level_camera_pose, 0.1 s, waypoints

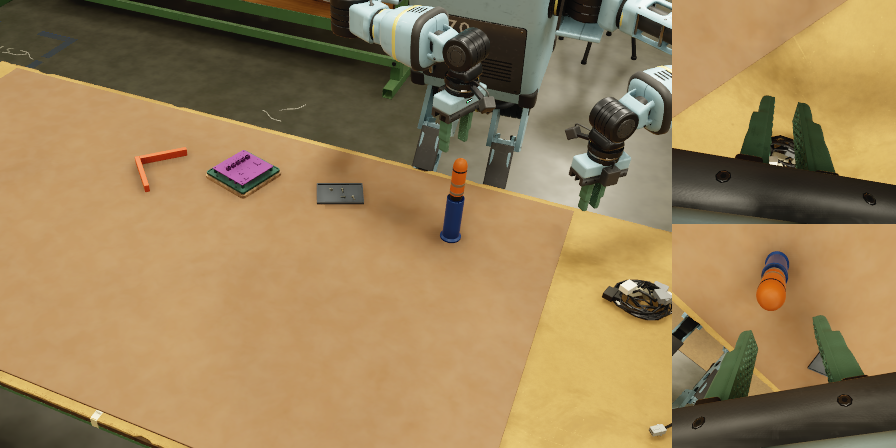R 260 903 1370, -1 100 1, -74 0 -68, 50. L 555 1018 1308, -1 100 1, 93 1 36, 18. Base. Camera 1161, 1 64 77, 100 -2 0
R565726592499600501426500432050 L639754577499600501593501536018 B500500500

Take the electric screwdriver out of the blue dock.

R570729590499600500422499437050 L644756575499600500594500535018
